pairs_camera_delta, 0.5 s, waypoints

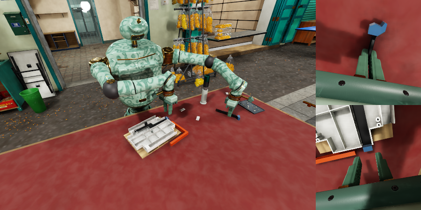R 62 37 877, 3 84 55, -61 -41 67, 29. L 468 61 927, 5 84 55, -65 45 -62, 4. Base. Camera 598, -5 -83 -55

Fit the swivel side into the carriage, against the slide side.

R: position x=-4 y=-15 z=-13 rotation rx=-0.5 ry=+8.4 rz=+0.4 | L: position x=-2 y=-23 z=-18 rotation rx=-0.2 ry=-0.2 rz=-0.1 grip=-4 | base forward=+0 left=+0 turn_left=+0.0
